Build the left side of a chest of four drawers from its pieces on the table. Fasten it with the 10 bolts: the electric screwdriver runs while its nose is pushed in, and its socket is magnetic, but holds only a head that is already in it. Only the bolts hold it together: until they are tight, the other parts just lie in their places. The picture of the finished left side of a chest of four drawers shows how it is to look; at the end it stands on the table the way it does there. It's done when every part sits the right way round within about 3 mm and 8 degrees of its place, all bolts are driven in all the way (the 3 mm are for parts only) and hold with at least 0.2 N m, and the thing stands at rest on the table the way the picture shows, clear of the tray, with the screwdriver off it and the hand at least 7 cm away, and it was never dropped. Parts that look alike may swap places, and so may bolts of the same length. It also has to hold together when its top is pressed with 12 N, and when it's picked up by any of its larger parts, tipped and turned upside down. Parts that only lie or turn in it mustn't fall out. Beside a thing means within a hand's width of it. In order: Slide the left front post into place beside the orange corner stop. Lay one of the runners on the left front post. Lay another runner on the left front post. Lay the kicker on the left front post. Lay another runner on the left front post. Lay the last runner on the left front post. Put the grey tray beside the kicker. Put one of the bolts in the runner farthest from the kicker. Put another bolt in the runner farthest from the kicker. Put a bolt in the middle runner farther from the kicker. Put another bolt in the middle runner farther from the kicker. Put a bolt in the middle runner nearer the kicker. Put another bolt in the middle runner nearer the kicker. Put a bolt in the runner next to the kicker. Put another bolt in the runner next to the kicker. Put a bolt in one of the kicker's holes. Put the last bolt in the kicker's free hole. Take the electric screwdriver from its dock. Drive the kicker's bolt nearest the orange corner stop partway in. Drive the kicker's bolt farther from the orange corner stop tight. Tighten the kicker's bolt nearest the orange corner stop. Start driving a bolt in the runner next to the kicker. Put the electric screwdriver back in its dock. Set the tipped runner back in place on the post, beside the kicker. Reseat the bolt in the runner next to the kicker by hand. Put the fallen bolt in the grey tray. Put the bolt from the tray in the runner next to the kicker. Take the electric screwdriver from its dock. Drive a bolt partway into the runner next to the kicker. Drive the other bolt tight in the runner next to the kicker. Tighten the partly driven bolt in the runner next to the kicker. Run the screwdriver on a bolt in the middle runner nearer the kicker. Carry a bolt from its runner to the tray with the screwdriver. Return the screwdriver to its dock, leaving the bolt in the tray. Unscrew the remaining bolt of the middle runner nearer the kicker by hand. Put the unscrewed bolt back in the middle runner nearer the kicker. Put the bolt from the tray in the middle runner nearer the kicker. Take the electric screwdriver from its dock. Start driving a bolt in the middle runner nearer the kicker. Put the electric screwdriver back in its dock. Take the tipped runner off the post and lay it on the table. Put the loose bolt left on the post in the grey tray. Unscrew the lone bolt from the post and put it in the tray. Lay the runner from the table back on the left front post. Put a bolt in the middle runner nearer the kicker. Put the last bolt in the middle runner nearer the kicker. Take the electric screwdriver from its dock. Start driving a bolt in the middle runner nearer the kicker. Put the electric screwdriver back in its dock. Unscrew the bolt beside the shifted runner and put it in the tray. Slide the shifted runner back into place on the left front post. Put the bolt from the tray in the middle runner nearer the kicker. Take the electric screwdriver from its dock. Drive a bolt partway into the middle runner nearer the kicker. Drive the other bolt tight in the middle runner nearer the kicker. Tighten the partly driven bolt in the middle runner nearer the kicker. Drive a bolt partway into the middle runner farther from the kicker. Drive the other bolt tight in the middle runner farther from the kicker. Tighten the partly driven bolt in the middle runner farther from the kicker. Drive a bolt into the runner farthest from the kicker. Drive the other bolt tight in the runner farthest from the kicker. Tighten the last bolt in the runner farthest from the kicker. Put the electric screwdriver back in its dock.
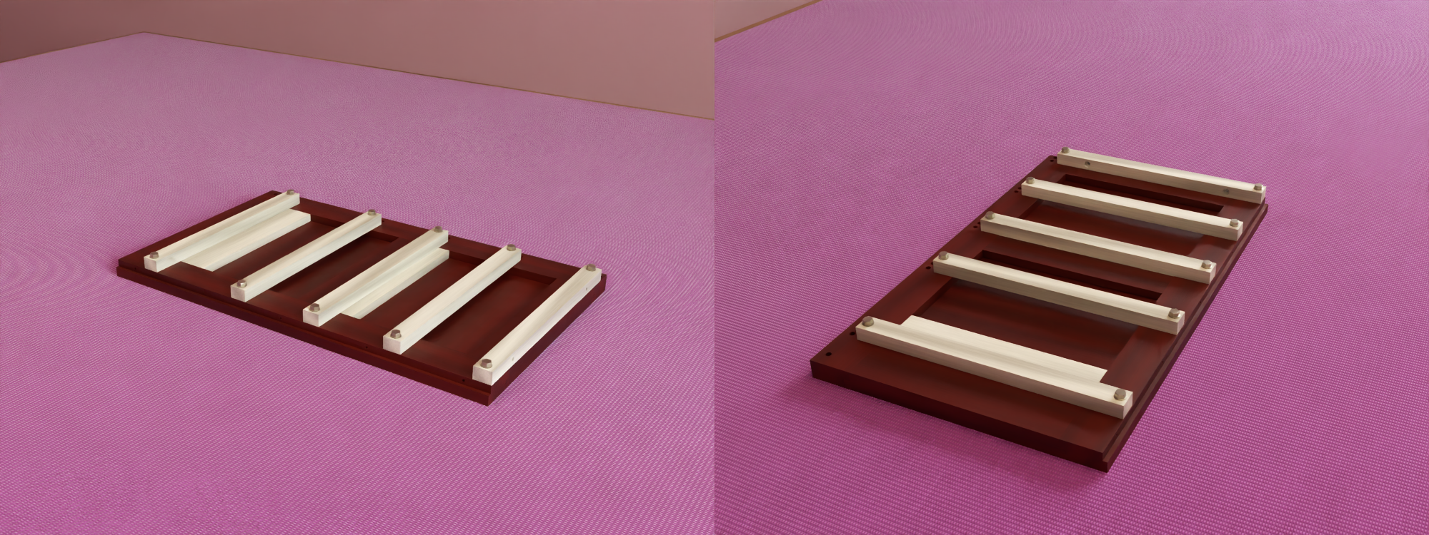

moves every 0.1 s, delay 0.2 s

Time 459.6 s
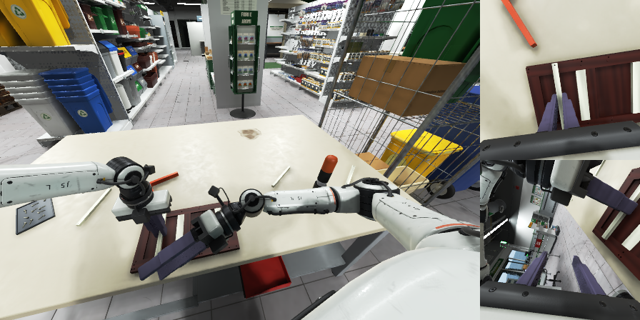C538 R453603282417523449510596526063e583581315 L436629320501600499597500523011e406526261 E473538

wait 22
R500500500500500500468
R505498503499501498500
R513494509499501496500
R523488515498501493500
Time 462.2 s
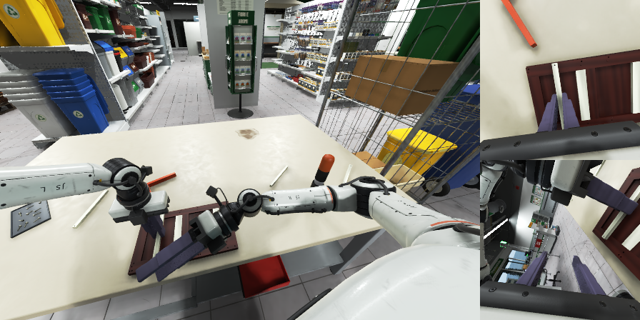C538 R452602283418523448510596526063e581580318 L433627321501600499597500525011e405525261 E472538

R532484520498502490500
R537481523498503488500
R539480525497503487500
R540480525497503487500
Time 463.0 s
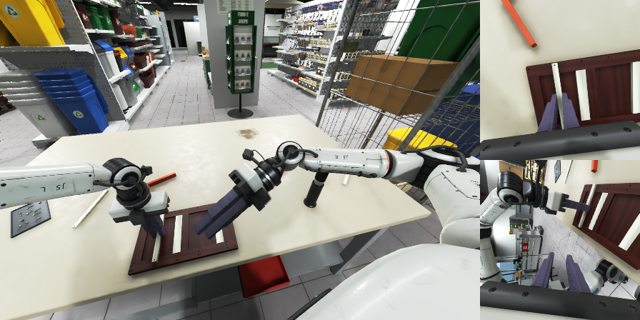C538 R481587301424545453542589517031e603556316 L433627321501600499597500525011e405525261 E472538

R540479526498505487500
R540479526498505488500
R541479526498505488500
R542479526498506487500
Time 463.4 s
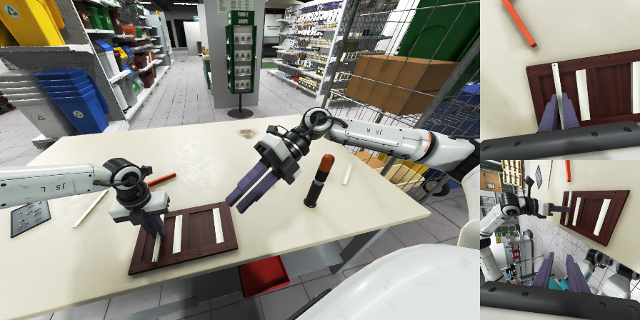C538 R499578312430557458559580510031e612546309 L433627321501600499597500525011e405525261 E472538

R541479526498506487500
R541479526499506488500
R542480527499506488500
R543482527499507488500
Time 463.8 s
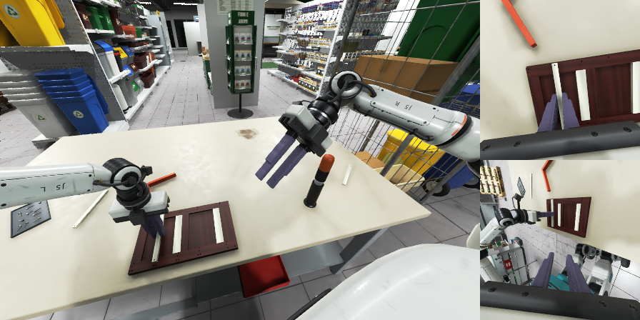C538 R517568323437568462573568502031e616542305 L433627321501600499597500525011e405525261 E472538

R542484527500507488500
R543489527500507488500
R545494529500508487500
R547499529500509487500
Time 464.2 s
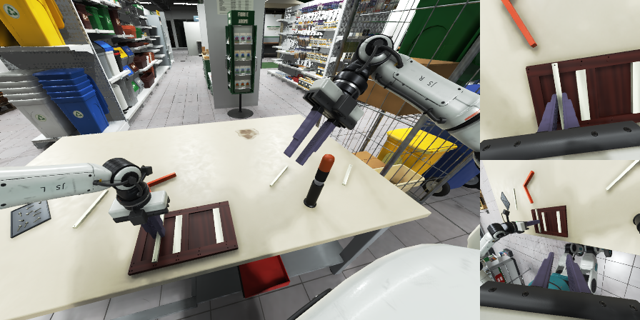C538 R535560334446578468583555493031e616539305 L433627321501600499597500525011e405525261 E472538

R547502529500509488500
R541504525501508489500e499490501
R531504520501506491500e500484498
R526503517501505492500e501483497 Le502503500
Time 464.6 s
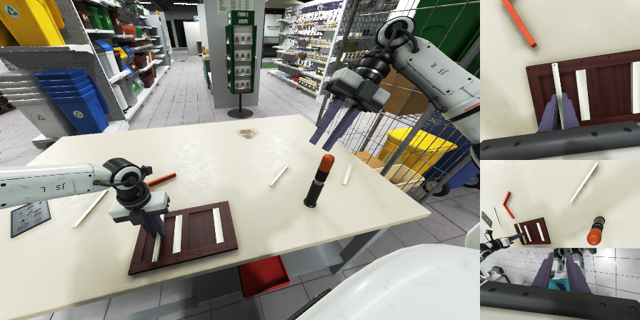C538 R555560346456586475590540481031e615539306 L433627321501600499597500525011e405525261 E472538

R525504516501505493500e499486498
R534499522502507491500e498481498
R544497527502509489500e497475498
R553500531503512488500e496476499
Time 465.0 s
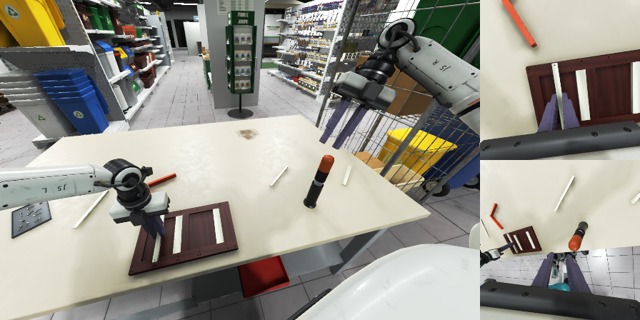C538 R565563353463590478592531475031e615535306 L433628321500600499597500525011e405525261 E472538

R556501533504513487500
R551502530504511488500
R548504529503510488500
R548503529504511489500e488487509
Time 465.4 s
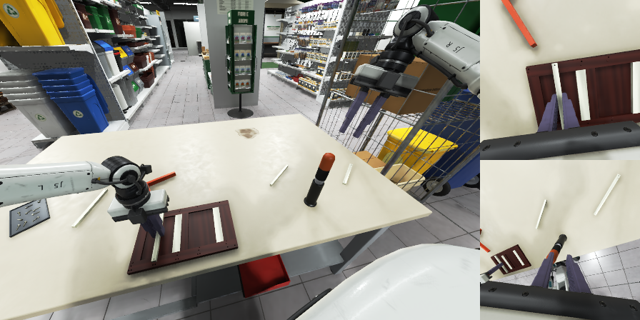C538 R587561360475596487590518460031e615525300 L434626317500600499597500524011e405524258 E472538

R548502530505511489500
R547502530505511489500
R545505529505510489500
R537513525505508491500
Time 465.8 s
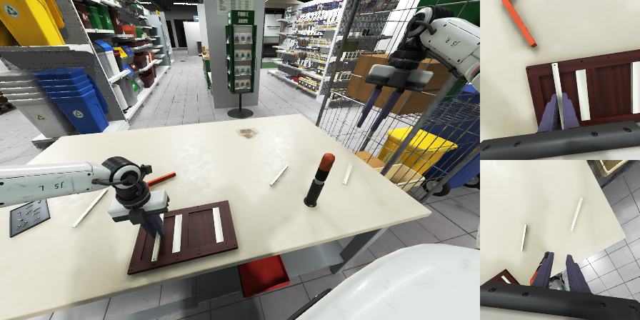C538 R607562377489599495585507448031e608519310 L433626321501600499597500525011e405524261 E472538

R525527517503506494500
R513540511502503496500
R505548506
R501552502
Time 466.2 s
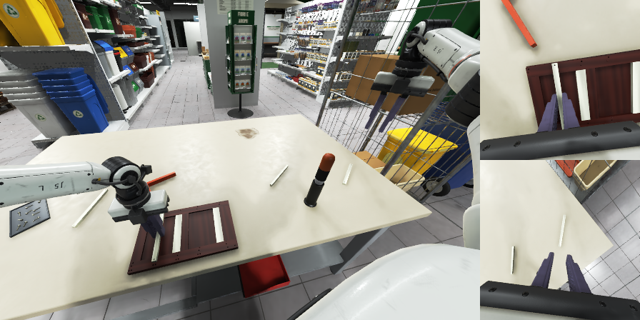C538 R621570386499600500579501439031e600519317 L433626321501600499597500525011e405524261 E472538

R499552501
R499552501
R499552501
R500552501
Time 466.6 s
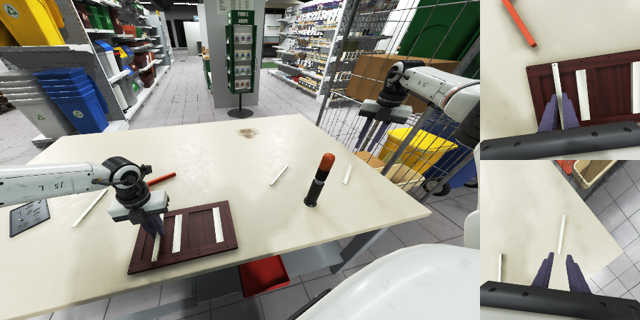C538 R621592386500600501579501439031e607528313 L433626321501600499597500525011e405524261 E472538

R500551500
R500546500
R500539501
R500531501
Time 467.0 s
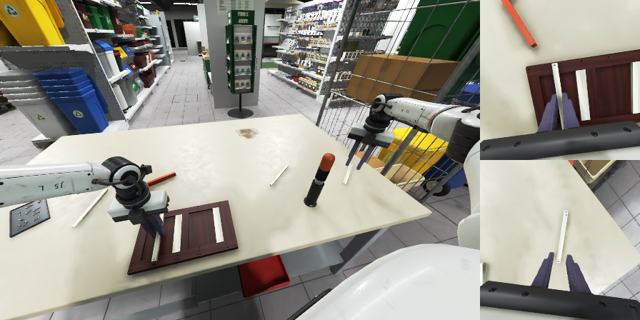C538 R621615386500600501579501439031e608536314 L433626321501600499597500525011e405524261 E472538

R500523501
R500514501
R500506501
hold
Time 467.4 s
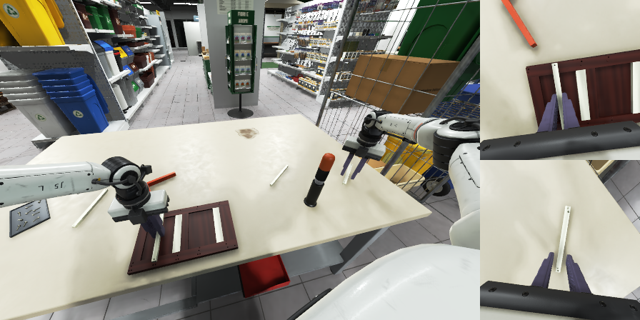C538 R621627386500600501579501439031e606541316 L433626321501600499597500525011e405524261 E472538

R500500500
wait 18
R499504500 L500502500
R499507499 L500501500
R499508499499500499500 L500500500
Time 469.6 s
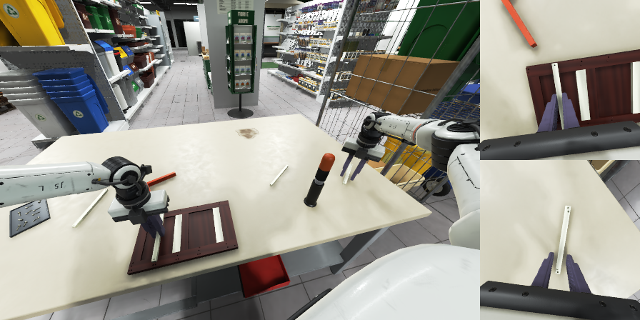C538 R621628387500600502579501439031e605542316 L433626321501600499597500525011e405524261 E472538

R500507499
R500504499
hold
hold
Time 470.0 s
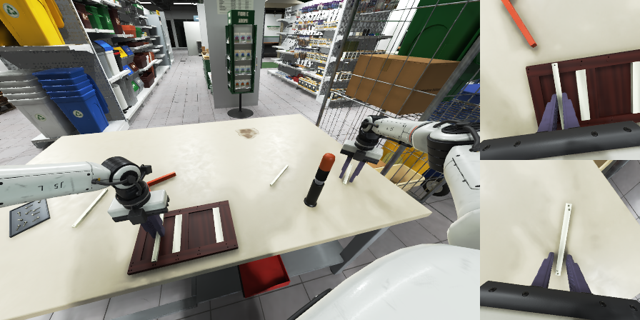C538 R621631386501600501579500439031e605543316 L433626321501600499597500525011e405524261 E472538

R500501500500500500470 L500500500499500500514
hold
hold
hold
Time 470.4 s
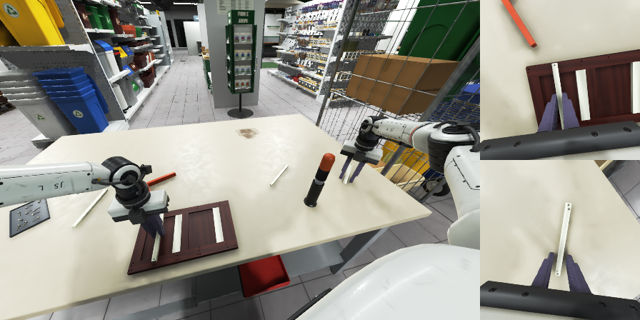C538 R621631386501600501579500439031e605543316 L433626321501600499597500525011e405524261 E472538

hold
R501500500
hold
hold
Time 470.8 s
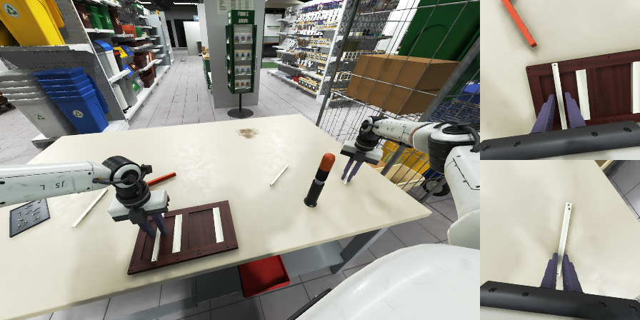C538 R621631386500600501579500439012e605543316 L433626321501600498597500525025e405524261 E472538

hold
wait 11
R500496500 L500498500
R500486500 L500494500
R500473500 L500489500
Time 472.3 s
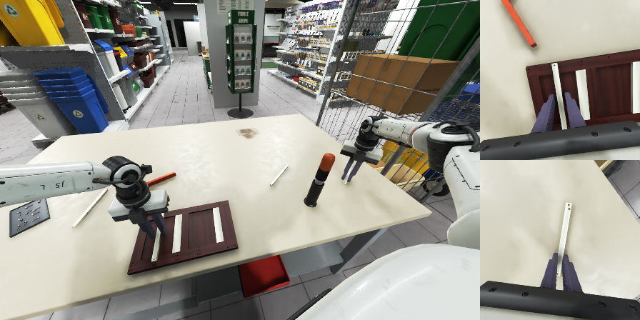C538 R621631386501600501579500439012e605543316 L433626321501600498597500525025e405524261 E472538

R500461500 L500485499501499499500
R500453500 L500484499502499497508
R499449499 L501486498503499495500e490491489
R499449499 L502489498503499493500
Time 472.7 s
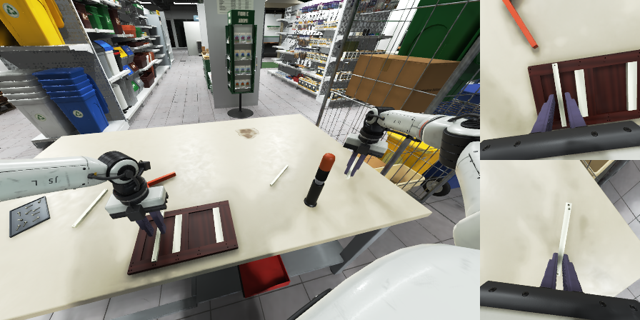C538 R617621383501600501579500438012e604539311 L430622318501600499597499525025e400522257 E472538

R500449500e498482500 L502493497504498491500
R500449500 L503495497505498489500
R499448500 L503496497505498489500
R500449500 L503496497505498490500
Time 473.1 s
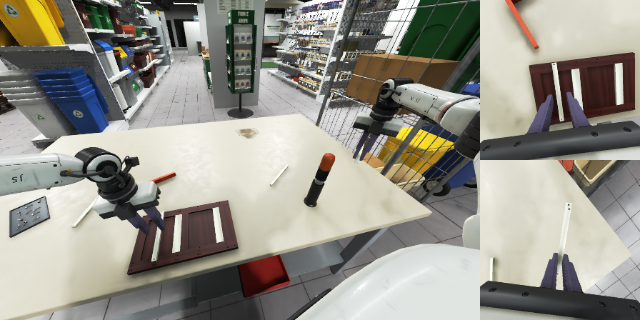C538 R623598380500600501578500438012e610532306 L435617316511599504596488526033e398519251 E472538

R499449500 L503495497505498490500
R496452498499500500500 L503495497505499489500
R491457495499498502500 L502495497505499489500
R480467490498496504500 L502495496504498489500
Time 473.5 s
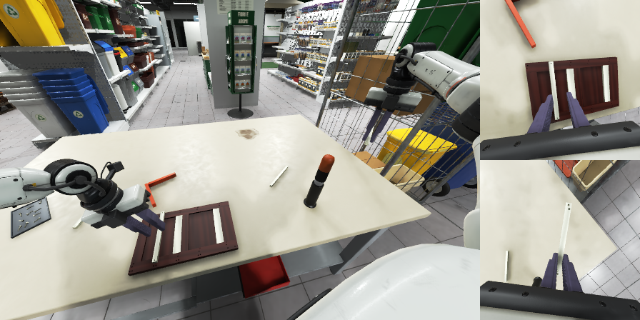C538 R617577382500600501579501438012e601525311 L431616316526596512592471528033e385523244 E472538

R466480483496493508500e505493493 L503494496504498489500
R457490478494491511500 L503494497505498489500
R452494476494491513500 L502494497505499490500
R450494475495491514500e515501487 L502493497504499490500
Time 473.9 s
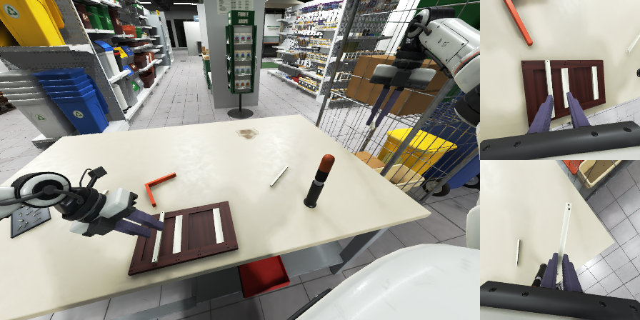C538 R612562382494600498582504443012e602519314 L436614317541589520585455528033e383528237 E472538

R451495474495490515500 L503495496504498489500
R450495474495490515500e511503490 L502494496504498489500
R450495474495491515500 L502494496504499489500
R450494475496491515500 L502494497504499489500
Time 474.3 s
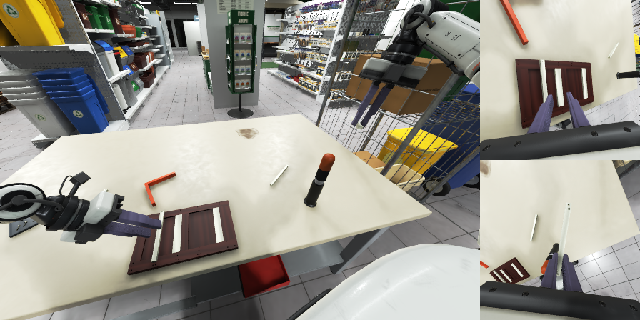C538 R591558371476597489588516455012e608519309 L437610315554580527576440526033e378533229 E472538

R450494475497491515500 L502494496504499489500
R450494475497492516500 L502493497505499489500
R450493474497492516500 L502493496505499489500
R450493474498492516500 L501493496504499489500
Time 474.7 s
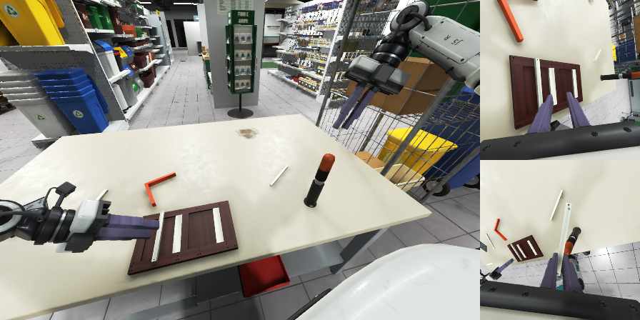C538 R570555360460589479589532466012e612522307 L437608313565568533564427523033e375540221 E472538

R450494475498492516500e505506495 L501493496504499489500
R451497475498493516500 L501493497504499489500
R452504476499494516500 L501493497504499489500
R454512477499494516500 L501493496504499489500
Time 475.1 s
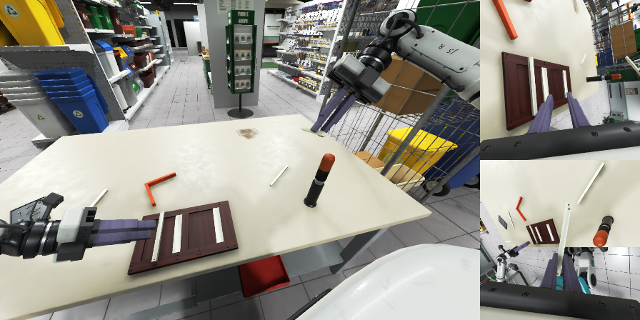C538 R549552349444578471583551476012e615526305 L438605312575554538551416519033e374547214 E472538

R456518479500494516500 L501493496504499489500
R457521479500495515500 L501493496504499489500
R458523479500496515500 L501493496504499489500
R458524479500497515500 L501492495503500488500
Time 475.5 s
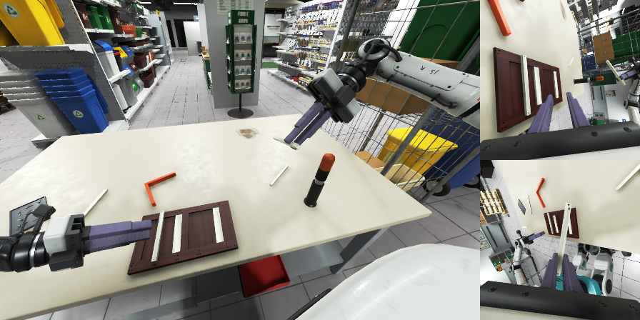C538 R529556339432564464572568484012e616530304 L438602310582539542536408514033e374553210 E472538

R459524479501497515500 L501492496503500488500
R459523480501497514500 L501493496504500489500
R458523479501497514500 L501493496504499490500
R458524479501497515500 L501493497504499490500
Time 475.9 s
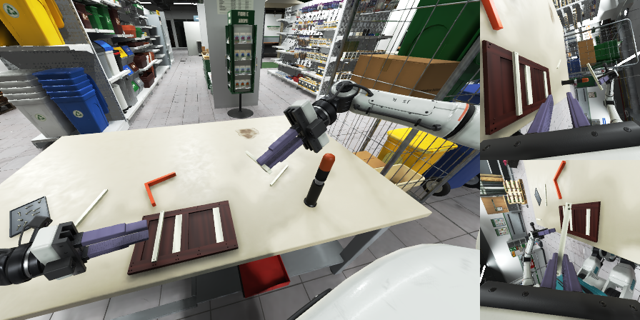C538 R511566329422548459557582489012e616534304 L438599308587522544520402510033e375559206 E472538

R459524479501498515500 L503495498503500491500
R459524480502499515500 L506496501502500493500
R459525481502499514500e475512523 L508497502501500495500
R459526481502499514500 L510498503501500497500
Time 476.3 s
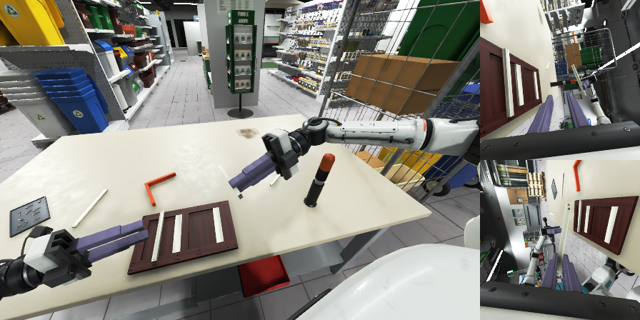C538 R493576320416532455539592493012e610535311 L439597307589507546505400504033e376564205 E472538

R459527481502500514500 L511499505501500498500
R460526481502501514500 L511499505
R463523482502501514500 L512499506500500499500e501501507
R468520485501501511500 L511499506
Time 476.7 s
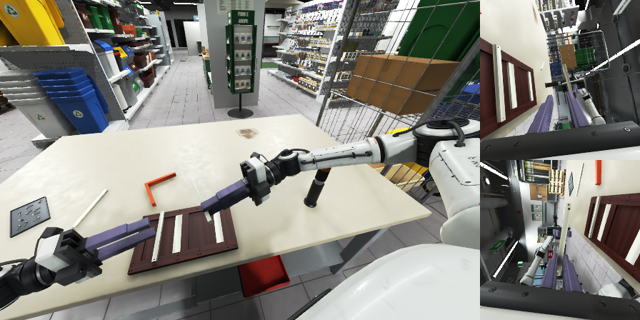C538 R476587311413514453518598496012e598544321 L443596308589501546500400502033e377567207 E472538

R477515489501501508500e479523505 L509500505
R487509493501501505500 L506500503
R495504497
hold
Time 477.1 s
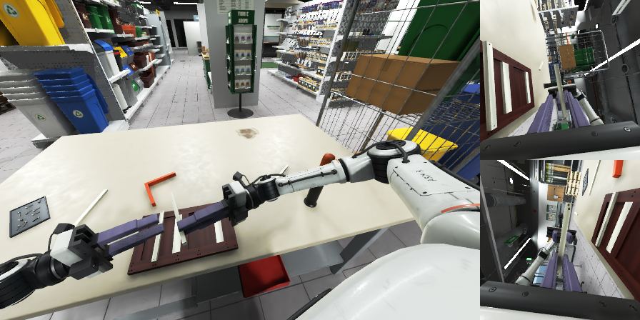C538 R458594302411500454501600498012e582558322 L444596308589500545499400502033e373568208 E472538

hold
hold
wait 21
L503500501
L509501504
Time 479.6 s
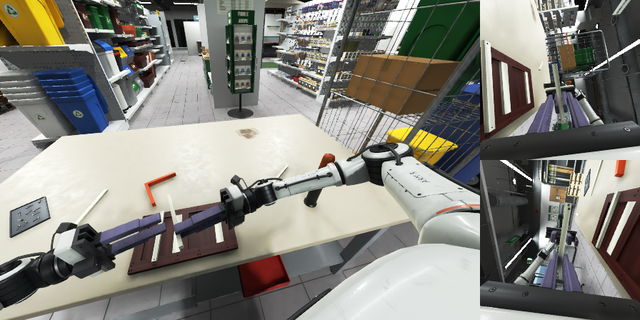C538 R461595303411499454499600499012e585559325 L449596311589500546499400502033e378568210 E472538

L514502507
L515502508500500501500
L512501507
hold
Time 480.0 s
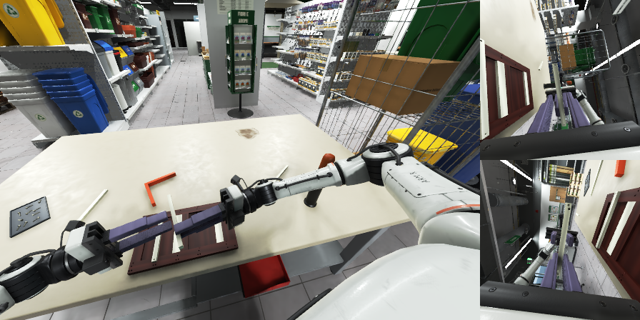C538 R461595303411499454499600499012e585559325 L453597313589500546499400502033e379569212 E472538

L501500501
L500500500500500500466
hold
hold
hold
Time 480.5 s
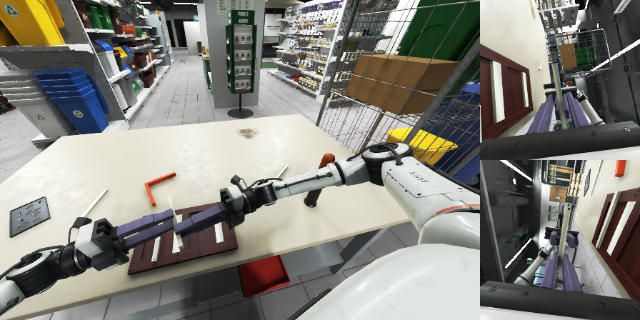C538 R461595303411499454499600499012e585559325 L455597314589501546500400502033e380570214 E472538

hold
hold
R500500500500500500518
hold
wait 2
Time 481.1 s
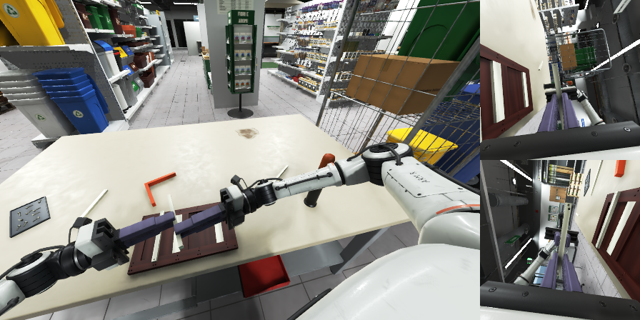C538 R461595303411499454499600499012e585559325 L455597314589501546500400502011e380570214 E472538

hold
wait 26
R502500501 L500498500499500501500
R510500506 L498493500498500503500
R518499508 L496487500497500506500
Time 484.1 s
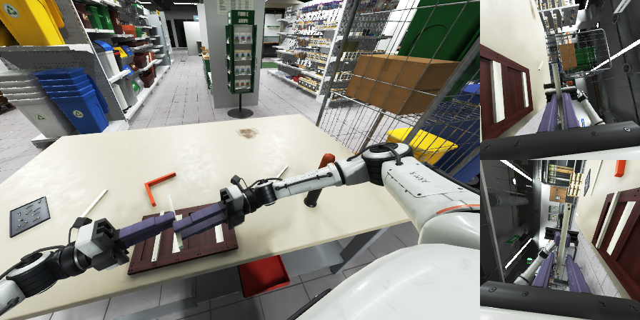C538 R461595303411499454499600499030e585559325 L455597314589501546500400502011e380570214 E472538

R523497506499500502500 L494479500495500510500
R521492496497499504500 L492473501494500513500
R512485478496499508500 L491472500493500513500
R502480462494500511500 L492476500494500511500
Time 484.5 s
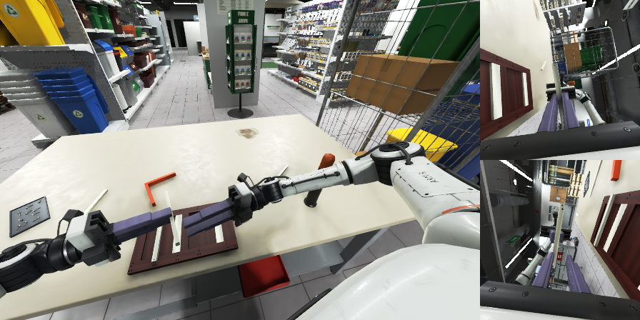C538 R464595303411498455498600498030e586558320 L450591312589511545508401507011e372562211 E472538

R499478455493500513500 L494483500496500508500
R498479456494500512500 L497489500497500505500
R493480460495500510500e494519496
R486482466496500508500
